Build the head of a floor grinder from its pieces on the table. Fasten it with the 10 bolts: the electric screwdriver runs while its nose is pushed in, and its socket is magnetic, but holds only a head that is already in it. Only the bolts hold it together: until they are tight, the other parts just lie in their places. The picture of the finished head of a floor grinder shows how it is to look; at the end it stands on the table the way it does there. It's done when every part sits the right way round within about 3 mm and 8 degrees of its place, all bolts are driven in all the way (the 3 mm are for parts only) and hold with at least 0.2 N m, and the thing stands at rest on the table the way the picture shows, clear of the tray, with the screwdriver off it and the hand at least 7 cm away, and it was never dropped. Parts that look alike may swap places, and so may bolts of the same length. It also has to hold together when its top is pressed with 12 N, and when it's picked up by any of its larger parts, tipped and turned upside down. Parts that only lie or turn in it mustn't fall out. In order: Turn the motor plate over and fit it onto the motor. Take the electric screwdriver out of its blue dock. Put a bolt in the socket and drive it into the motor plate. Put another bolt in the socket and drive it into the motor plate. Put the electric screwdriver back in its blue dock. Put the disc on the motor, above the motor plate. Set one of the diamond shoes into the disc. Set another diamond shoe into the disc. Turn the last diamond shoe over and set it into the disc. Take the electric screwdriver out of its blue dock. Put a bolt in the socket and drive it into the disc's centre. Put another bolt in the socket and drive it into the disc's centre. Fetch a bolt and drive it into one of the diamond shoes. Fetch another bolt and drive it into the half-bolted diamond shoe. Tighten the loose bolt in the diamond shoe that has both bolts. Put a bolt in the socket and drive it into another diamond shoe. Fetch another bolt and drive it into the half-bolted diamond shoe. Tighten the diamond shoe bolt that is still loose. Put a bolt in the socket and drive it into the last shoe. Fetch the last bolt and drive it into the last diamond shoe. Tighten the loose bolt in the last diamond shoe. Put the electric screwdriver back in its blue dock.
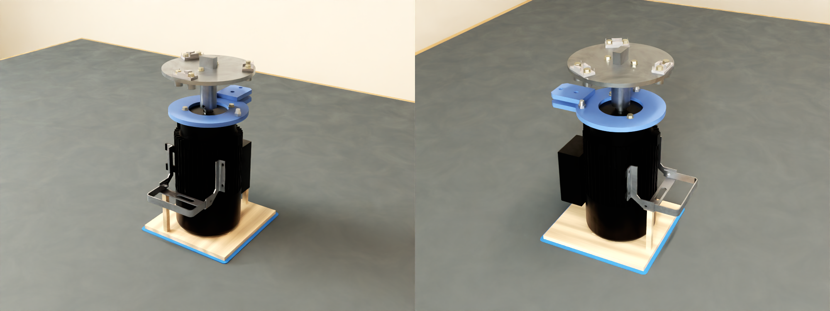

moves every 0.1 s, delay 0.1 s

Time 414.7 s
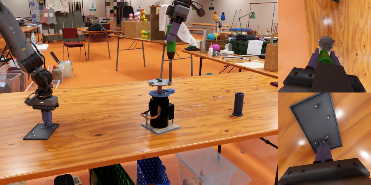C516 R403619520501600505401500516001e371481497 L529530514466594497489499599037e597441572

R501495500 L500494500
R506489500500499499500 L500490499
R515484500499497497500 L501486499
R523483500499494494500e498493491 L498484500
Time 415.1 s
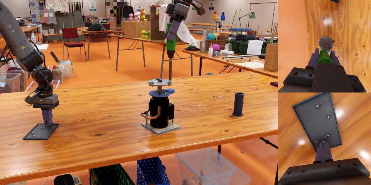C516 R404617520501600505401501515001e370480496 L529527514466594496489500599037e597440572

R526485501498490491500 L491482502
R526487500497488489500 L481483503
R525488501496487488500 L468488507
R524489500496487488500 L458492508
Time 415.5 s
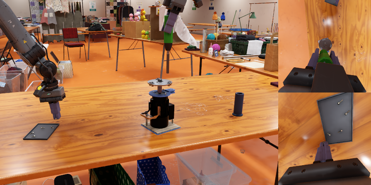C516 R415609520513599502401513501001e369477493 L525520515466594497489500599037e597437571

R524489500495487488500 L452492508
R525488501494487488500 L454491508e483503470
R526488501494488488500 L461492507
R525488501493488488500 L471494505
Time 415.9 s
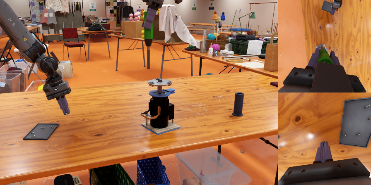C516 R426604521531595499407530479001e368476492 L505517518466594497489500599037e590440559

R525487500492488488500 L481496503
R525487501492488489500 L490497502
R525488501492489489500 L497498501
R525488501491489489500
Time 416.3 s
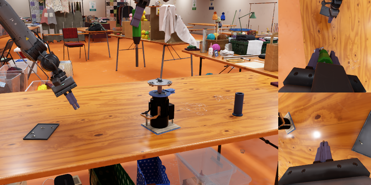C516 R437598521547588496419542459001e369477492 L495515520466594497489499599037e586441552

R524488502490489489500 L500499500
R525487501490489489500
R524487501490490489500
R524487501489491489500
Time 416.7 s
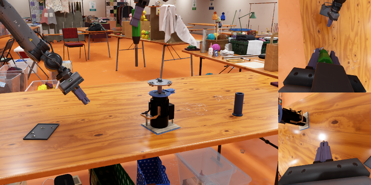C516 R448593522562578494436547439001e371479493 L495515520466594497489499599037e586441552

R524487501489491489500
R524487500488491489500e510508501
R524486500487492489500
R524486501487492490500
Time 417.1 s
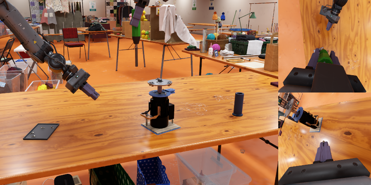C516 R458587522576565491453544423001e375482494 L495515520466594497489499599037e586441552

R523486501487493490500
R523486500487494490500
R523486501487494490500
R524486500486494490500
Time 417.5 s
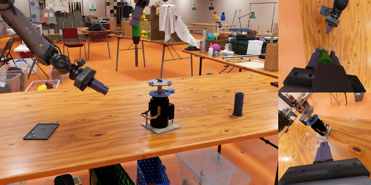C516 R469581522586550488468533411001e379486496 L495515520466594497489500599037e586441552

R523486500486495490500
R523486501486496490500
R523486501485496490500
R524486500485497490500
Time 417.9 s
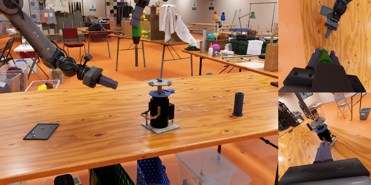C516 R479574523593534486480516403001e385491499 L495515520466594497489499599037e586441552

R526485500487498491500
R528485500490498494500
R528486499494499497500
R524488498
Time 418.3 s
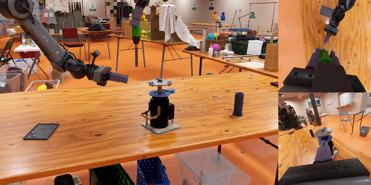C516 R491568523597518485485499401001e392495502 L495515520466594497489499599037e586441552

R516492499500500499500e510500494
R509496499
R504498499
hold
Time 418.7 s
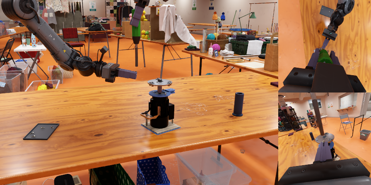C516 R499564522597516485485497401001e396495500 L495515520466594497489500599037e586441552

hold
hold
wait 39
L500500500
L500503500
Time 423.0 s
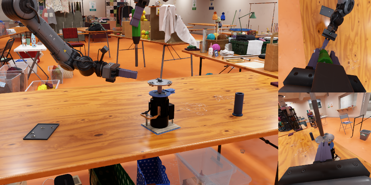C516 R499564522597516485485497401001e396495500 L495515520466594497489500599037e586441552

L500505500
L500506500
L501506500
R500499500 L501504500
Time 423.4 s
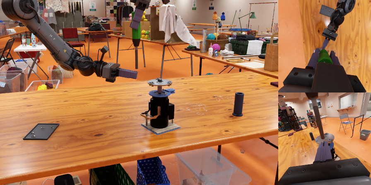C516 R499564522597516485485497401001e396495500 L495518520466594497489500599037e585442553

L500503500
R500500500 L500502500
L500501500
L500501500
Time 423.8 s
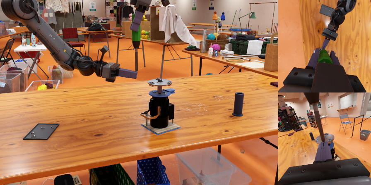C516 R499564522597516485485497401001e396495500 L495520520466594497489499599037e585444553

L500502500
L500502500
L501503500
L501504500
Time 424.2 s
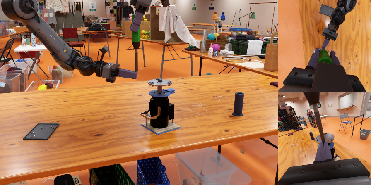C516 R499564522597517485485497401001e396495500 L495520520466594497489499599037e585444553

L501505500
L500505500
hold
L500503500
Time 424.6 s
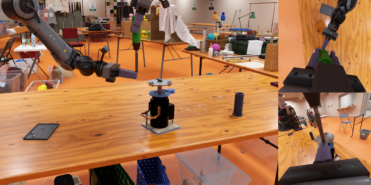C516 R499565522597517485485497401001e396495500 L495521520466594497489499599037e585445553

hold
L500500500
L500498500
L500498500
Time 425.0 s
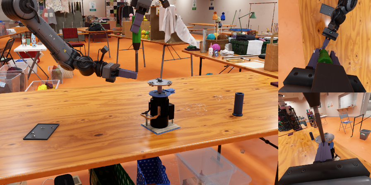C516 R499564522597517485485497401001e396495500 L495521520466594497489499599037e585445553

L500498500
hold
hold
hold
hold
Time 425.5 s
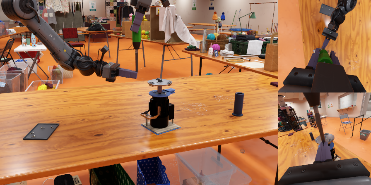C516 R499564522597517485485497401000e396495500 L495520520466594497489499599037e585444553

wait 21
R500500500500500500514
R501500500500500500512
hold
R500500500
hold
hold
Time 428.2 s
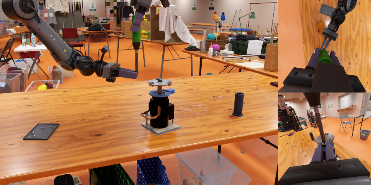C516 R499564522597517485485497401012e396495500 L495521520466594497489500599037e585444553

hold
R497501500
R493502501
R485505501501500501500
R477508500502500501500
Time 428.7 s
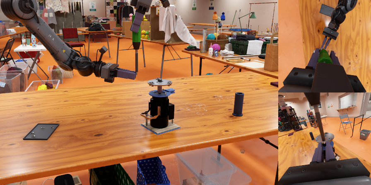C516 R497565523597517485485498401012e395495500 L495521520466594497489499599037e585444553

R474509499506501502500 L503499499
R475510499511502504500 L508499498
R479509498515503505500 L517499495
R482509498516504505500 L526499492
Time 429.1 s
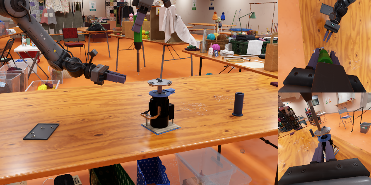C516 R485569522596523485483509402012e389493500 L498521519466594497489499599037e586444554

R483509498516504506500 L536499489
R483509499517504506500 L544500487e517486522
R483508498517505506500 L546500486
R483508499516505506500 L542499487
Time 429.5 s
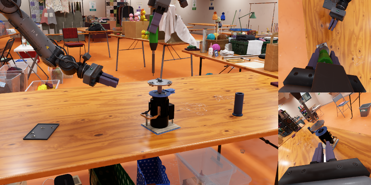C516 R478573521593535487475532409012e383489498 L514521514466594497489499599037e593440563

R483508499515506506500 L532502490
R483508498515507506500 L520508493
R482509499516507507500 L511511496
R482509499516507507500 L504510499
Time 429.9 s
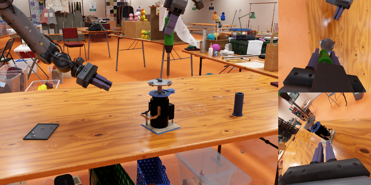C516 R470576521587547488462550422012e377485496 L527523510466594497489499599037e596438569

R483508498515508506500 L501507500
R483508498514508506500e493491495
R483507499514509507500
R483508498514509507500
